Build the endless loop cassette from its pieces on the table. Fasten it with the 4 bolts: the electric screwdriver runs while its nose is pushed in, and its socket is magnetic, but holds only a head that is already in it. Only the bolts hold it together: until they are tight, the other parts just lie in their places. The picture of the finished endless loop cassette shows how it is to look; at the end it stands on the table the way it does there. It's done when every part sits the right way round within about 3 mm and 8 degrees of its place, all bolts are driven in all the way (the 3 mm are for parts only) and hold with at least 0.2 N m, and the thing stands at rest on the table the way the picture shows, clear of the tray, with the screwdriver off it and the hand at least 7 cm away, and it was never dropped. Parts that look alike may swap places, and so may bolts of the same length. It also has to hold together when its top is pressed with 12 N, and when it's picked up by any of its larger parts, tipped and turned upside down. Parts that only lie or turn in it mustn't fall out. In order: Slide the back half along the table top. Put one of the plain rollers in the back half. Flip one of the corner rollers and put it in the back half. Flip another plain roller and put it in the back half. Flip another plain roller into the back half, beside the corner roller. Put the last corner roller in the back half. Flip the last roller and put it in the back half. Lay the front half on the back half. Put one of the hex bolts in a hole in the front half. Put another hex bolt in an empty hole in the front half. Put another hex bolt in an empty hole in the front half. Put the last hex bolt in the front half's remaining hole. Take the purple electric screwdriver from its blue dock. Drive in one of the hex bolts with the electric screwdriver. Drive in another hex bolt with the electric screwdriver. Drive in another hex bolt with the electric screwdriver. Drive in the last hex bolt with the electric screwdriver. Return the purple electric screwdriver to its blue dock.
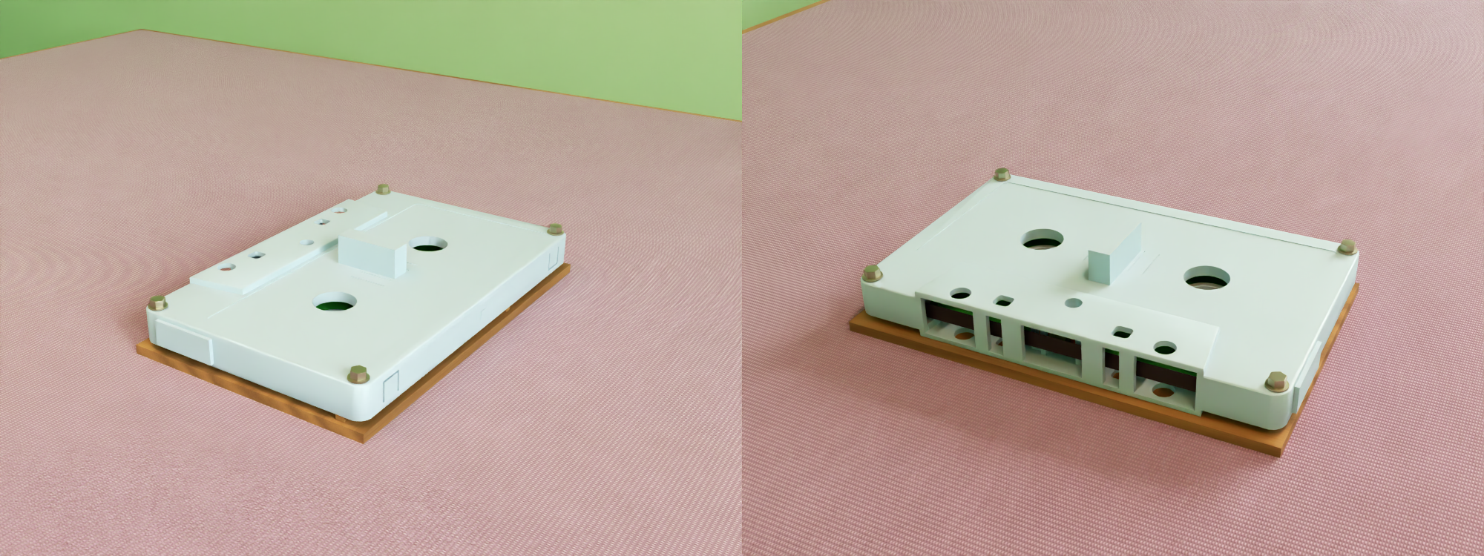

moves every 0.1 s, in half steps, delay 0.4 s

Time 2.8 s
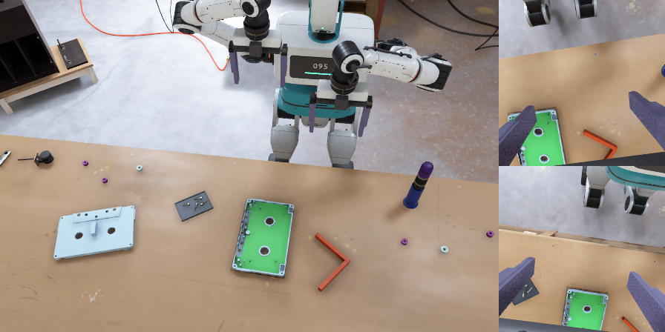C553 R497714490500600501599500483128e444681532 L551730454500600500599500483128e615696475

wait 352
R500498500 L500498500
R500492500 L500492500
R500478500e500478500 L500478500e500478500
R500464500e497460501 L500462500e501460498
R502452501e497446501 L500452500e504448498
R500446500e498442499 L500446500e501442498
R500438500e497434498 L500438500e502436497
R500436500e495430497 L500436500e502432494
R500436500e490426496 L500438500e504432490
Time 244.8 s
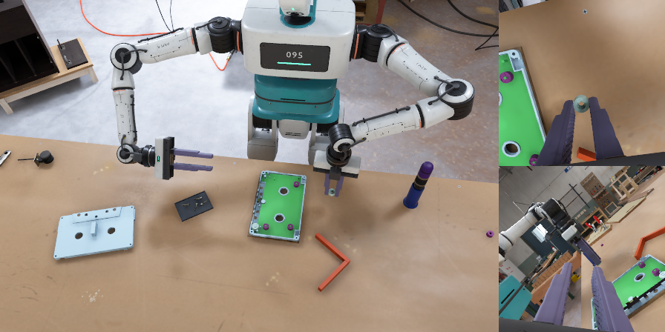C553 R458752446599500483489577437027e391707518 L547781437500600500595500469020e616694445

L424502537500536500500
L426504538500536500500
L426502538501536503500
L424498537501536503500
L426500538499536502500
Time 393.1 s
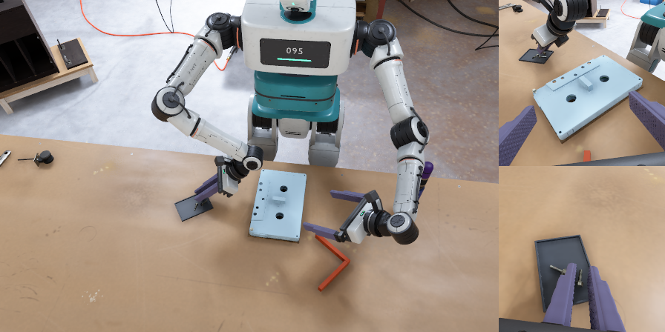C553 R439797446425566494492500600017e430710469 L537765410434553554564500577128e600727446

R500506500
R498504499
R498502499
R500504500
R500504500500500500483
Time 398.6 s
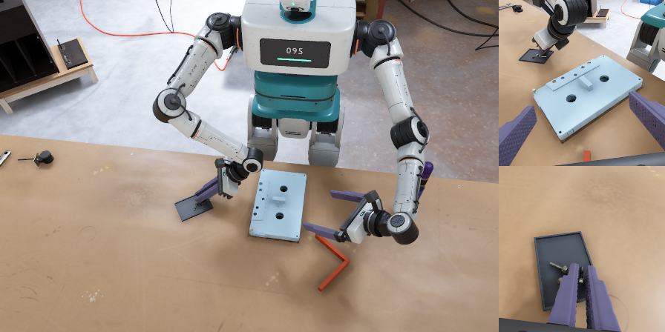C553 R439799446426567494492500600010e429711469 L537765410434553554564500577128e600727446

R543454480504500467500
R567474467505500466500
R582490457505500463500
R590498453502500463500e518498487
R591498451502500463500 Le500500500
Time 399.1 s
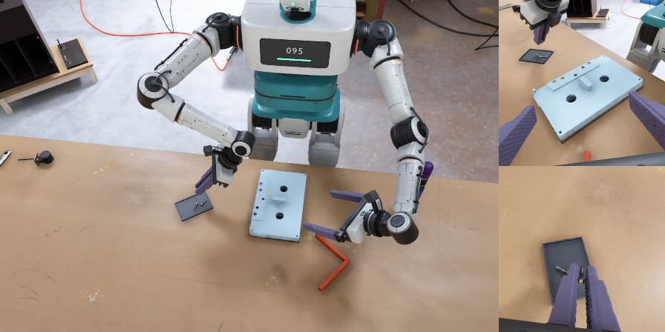C553 R445784444443582495491500600010e419700475 L536765410434553554564500577128e600727446

R591498451502500463500
R591498454503500462500
R591492454503500462500e523508486
R590492456502500463500
R590492453500500462500
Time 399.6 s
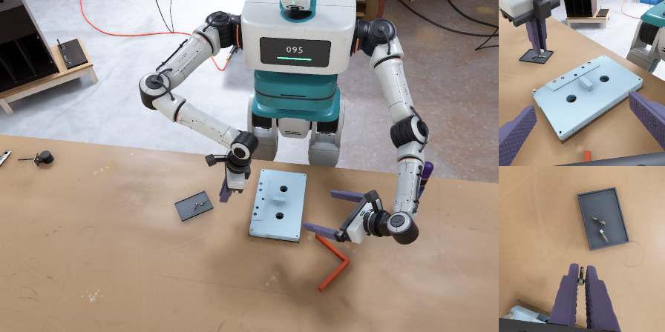C553 R468782431474597499492499600010e424701471 L537765410434553554564500577128e600727446

R591494451500500462500
R591494451502500463500
R591492451502500463500
R590494453500500462500
R587498456500500462500
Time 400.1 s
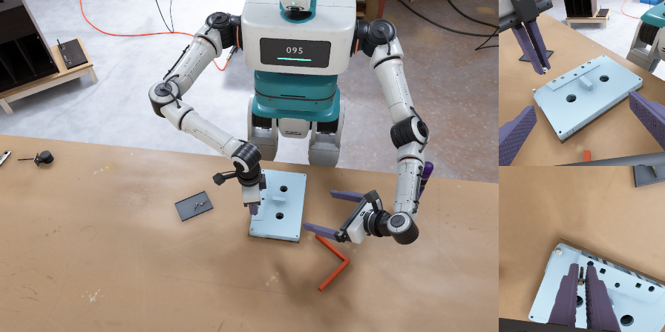C553 R493780418509600501492500600010e431705467 L537765410434553554564500577128e600726446

R573510464501500465500
R549530475502500468500
R526544486500500474500
R509544494499500483500
R503530499500500493500
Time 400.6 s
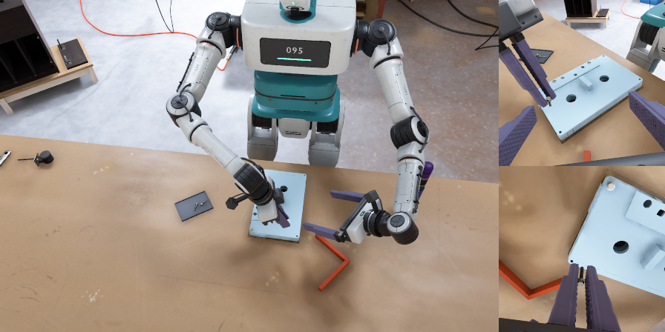C553 R517779406542591504491500600010e444713463 L537765410434553554564500577128e600726446

R500514500
hold
R499502502
hold
hold
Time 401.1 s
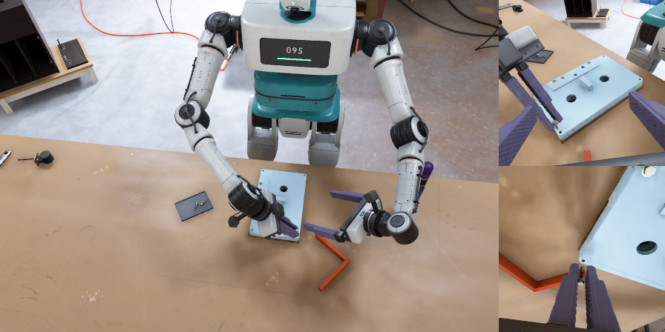C553 R520787404554584504491501600010e446721465 L537765410434553554564500577128e600726446

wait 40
R503506499
R503510499
R502512501
R500508500
R500506500
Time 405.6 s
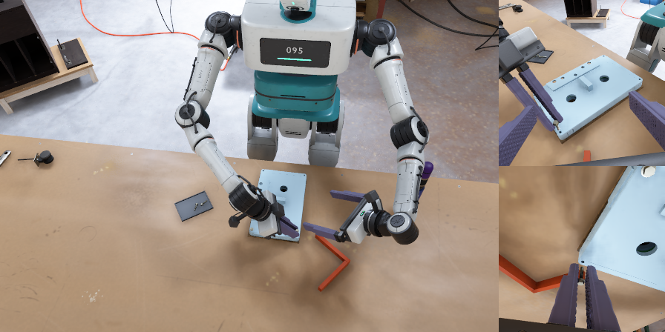C553 R520788404554584504491501600010e446721465 L537765410434553554564500577128e600726446

R500504500
R500504500
R500504500
R500504500
R500506500
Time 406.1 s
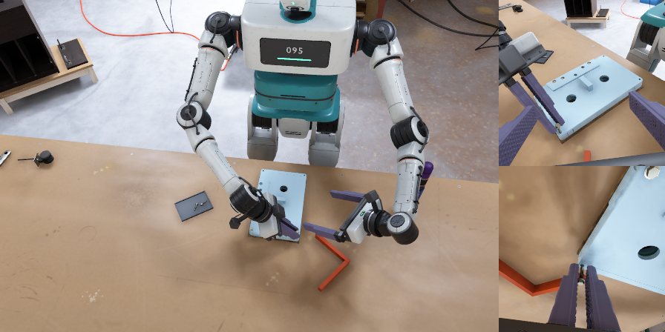C553 R521790405554584504491501600010e447722465 L537765410434553554564500577128e600726446

R503506499
R503504499
hold
hold
hold
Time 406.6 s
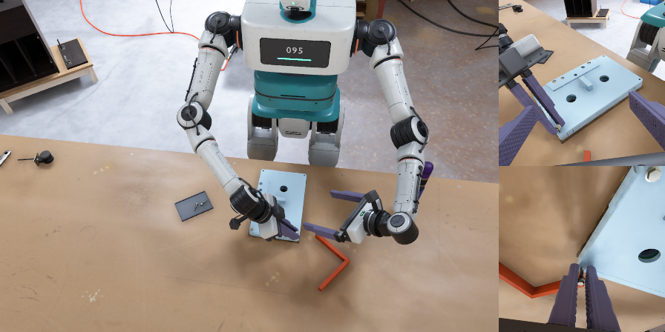C553 R521791404554584504491501600010e447723465 L537765410434553554564500577128e600726446

hold
hold
hold
hold
hold
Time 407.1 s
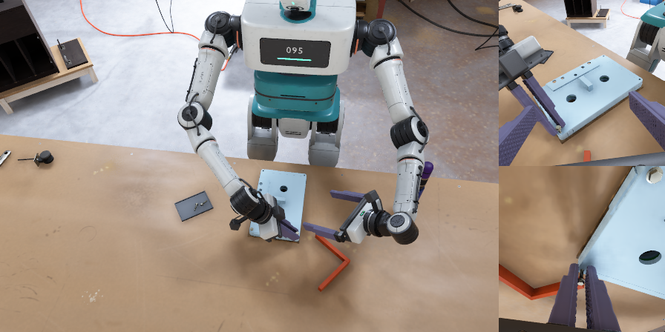C553 R521792404554584504491501600010e448723465 L537765410434553554564500577128e600726446

hold
hold
hold
hold
hold
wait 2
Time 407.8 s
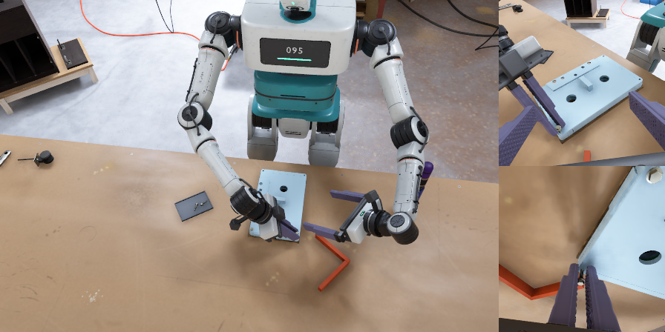C553 R521792404554584504491501600010e448723465 L537765410434553554564500577128e600726446

hold
hold
hold
hold
hold
hold
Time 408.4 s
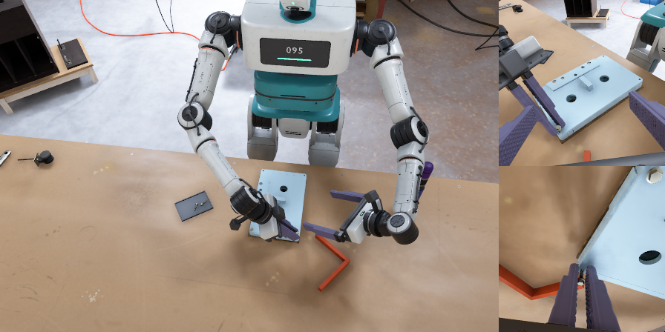C553 R521792404554584504491501600010e448723465 L537765410434553554564500577128e600726446

hold
hold
hold
hold
hold
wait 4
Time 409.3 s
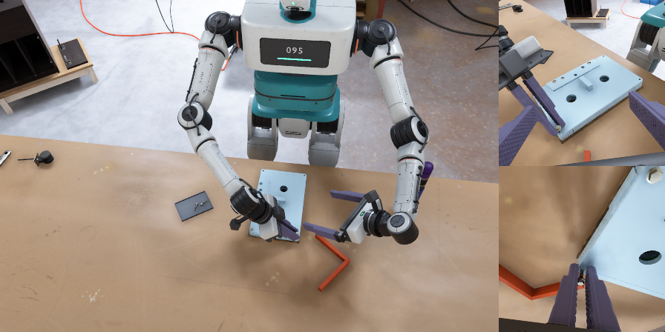C553 R521792404554584504491501600010e448723465 L537765410434553554564500577128e600726446

hold
hold
hold
hold
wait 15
R502500501
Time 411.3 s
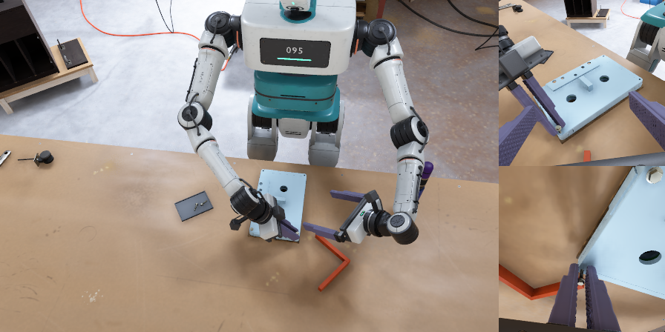C553 R521792404554584504491501600010e448723465 L537765410434553554564500577128e600726446

hold
hold
hold
hold
hold
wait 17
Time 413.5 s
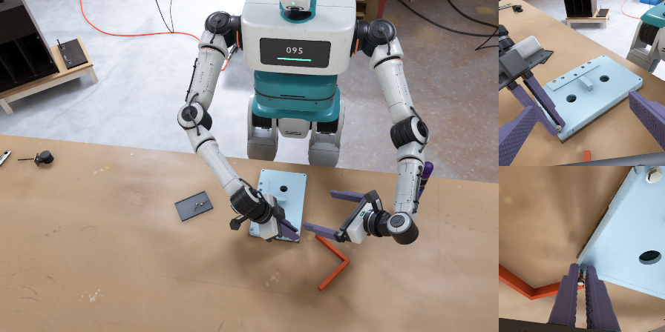C553 R521792405554584504491501600010e447723465 L537765410434553554564500577128e600726446

hold
hold
hold
hold
hold
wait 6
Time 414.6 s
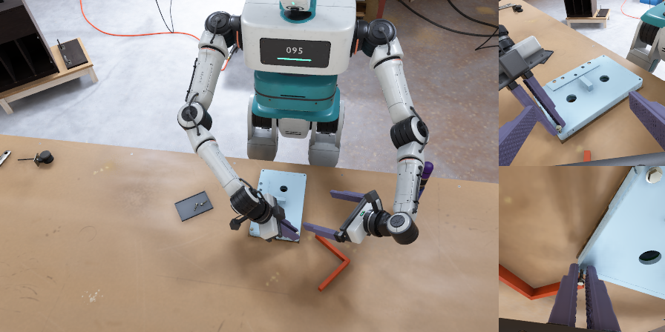C553 R521792405554584504491501600010e447723465 L537765410434553554564500577128e600726446

hold
hold
hold
hold
hold
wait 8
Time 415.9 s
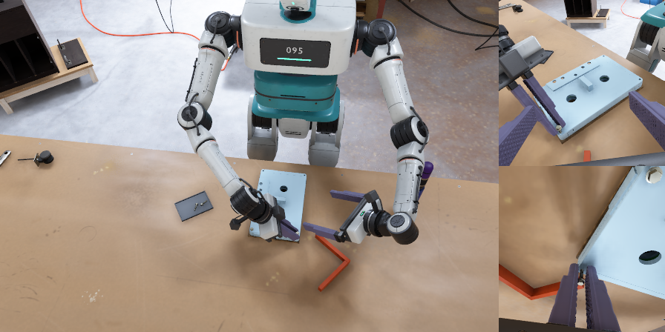C553 R521792405554584504491501600010e447723465 L537765410434553554564500577128e600726446

hold
hold
hold
hold
hold
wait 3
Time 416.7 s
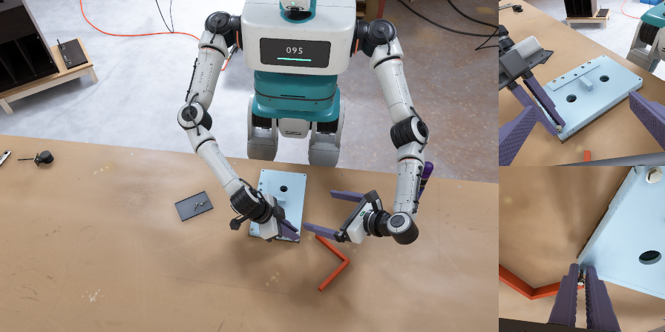C553 R521792405554584504491501600010e447723465 L537765410434553554564500577128e600726446

hold
hold
hold
hold
hold
hold
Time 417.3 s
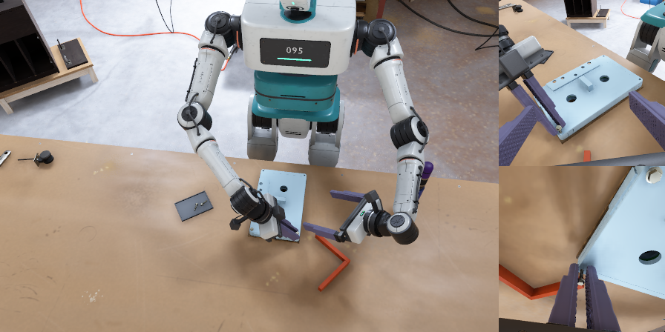C553 R521792405554584504491501600010e447723465 L537765410434553554564500577128e600726446

hold
hold
hold
hold
hold
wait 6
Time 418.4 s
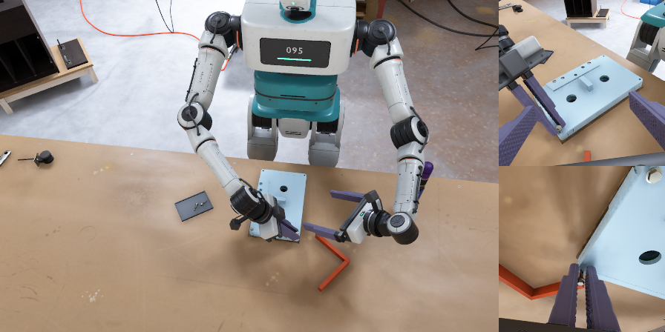C553 R521792405554584504491501600010e447723465 L537765410434553554564500577128e600726446

hold
hold
hold
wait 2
R501500498501500498514
R501500498501500498508
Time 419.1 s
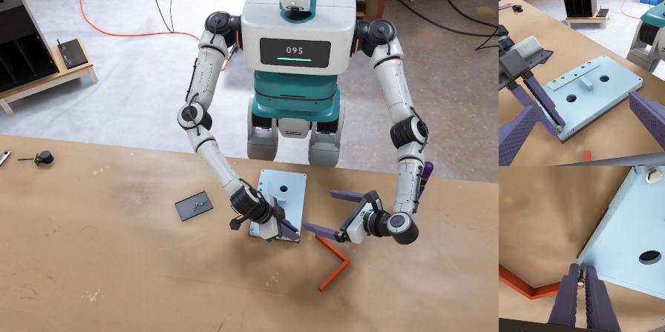C553 R521792405554584504491501600010e447723465 L537765410434553554564500577128e600726446

hold
hold
hold
hold
R499496502497498501500 L506498502
R499480502496494500500 L525490506
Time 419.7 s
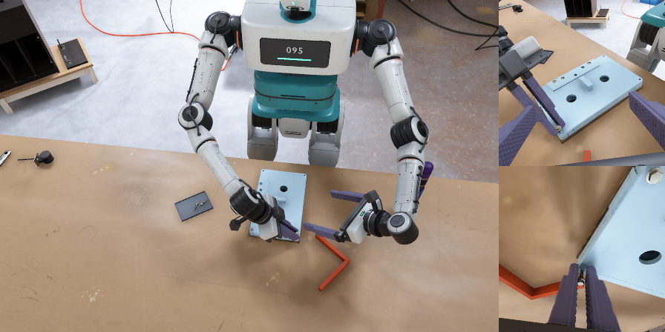C553 R521792404554584505491500600019e448723465 L537765410434553554564500577128e600726446

R500464500494488498500 L547482511
R500458500489478498500 L566474516
R499462502487472499500 L575472520e571492519
R499464502485468498500 L572474520e571480519
R499464502485466498500 L563478517
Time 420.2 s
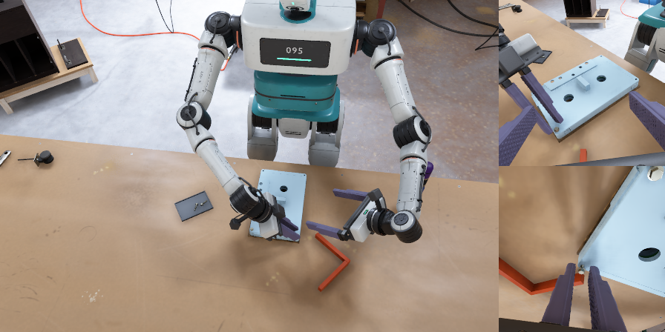C553 R521788405555584505486504599018e447721465 L542763411434553554564501577128e605727447

R499464502483466496500 L546484513e535484513
R495470504483466496500 L530490509
R486480507485466498500 L512494503
R476490511486468496500
R471498512484468495500
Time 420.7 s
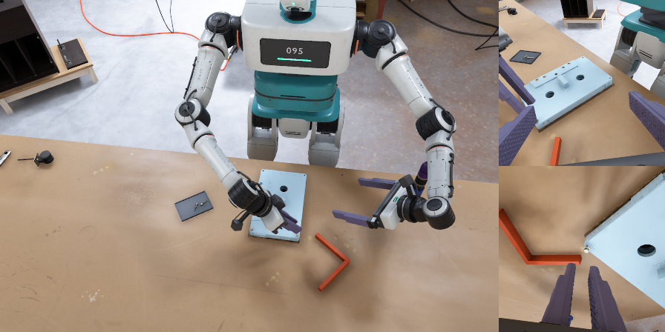C553 R520777405554583509458518589018e447717463 L559756416434553553563501577128e621723452

R469504516484466495500 L500500500
R468504517484466495500
R468504517484466495504
R466506516484466495500
R466504516485466493500
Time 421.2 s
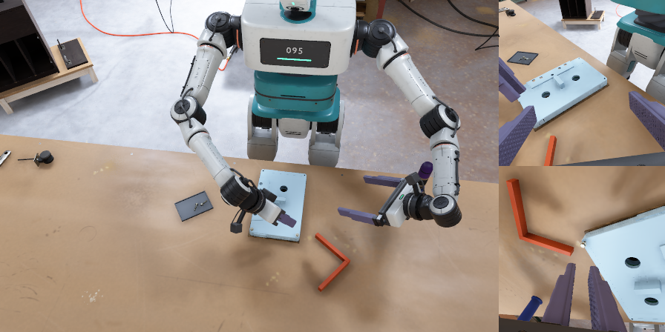C553 R514775408554583513434532568018e443716464 L561756416434553554564500577128e622723453

R466504516485468493500
R466504516484468492504
R466504516484466492497
R468506517485466493500
R469506516485468493500
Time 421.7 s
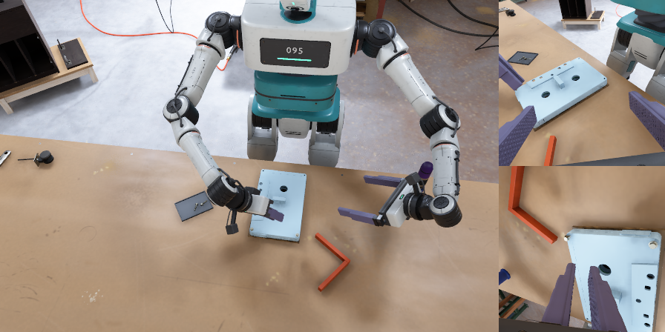C553 R504776413554582518419545538022e437718467 L561756416434553554564500577128e622723453

R469504516485468493500
R469504516484466492500
R469504516485466490500
R466504516487468491500
R466504516485468490500
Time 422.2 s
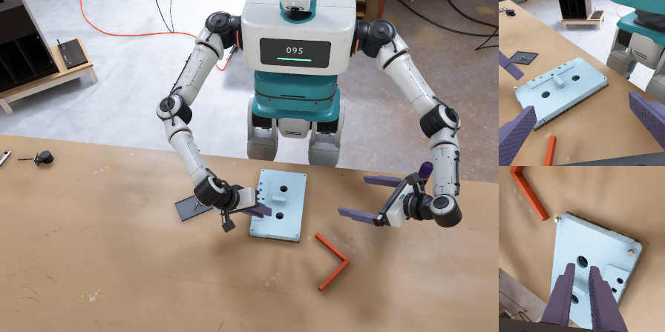C553 R495778417554581522416554505019e431719470 L561756416434553554564500577128e622723453

R468504517485466490500
R466502516485466490500
R466502516485468490500
R468504517485468490504
R468504517486468489500
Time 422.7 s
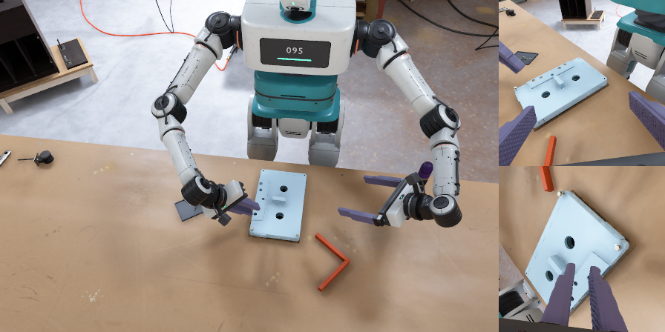C553 R486779421553580527425559471019e427720473 L561756416434553554564500577128e622723453

R466504516486468489500
R466506516486468489500
R468506517486468489497
R466504516486468489500
R466502516486466489500
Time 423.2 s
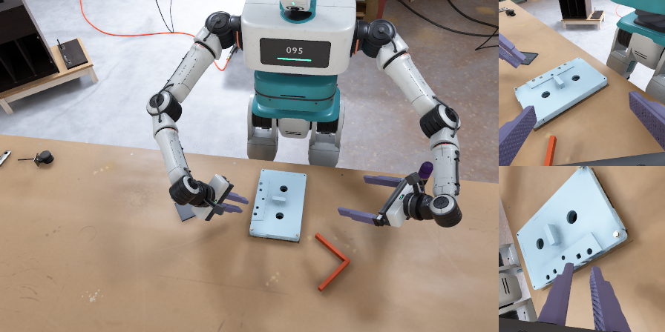C553 R477780425552579531445559442023e423721476 L561756416434553554564500577128e622723453

R467502514484468488500
R467504514485468486503
R467504514487468487500
R467504514487468487500
R467504514485468486500
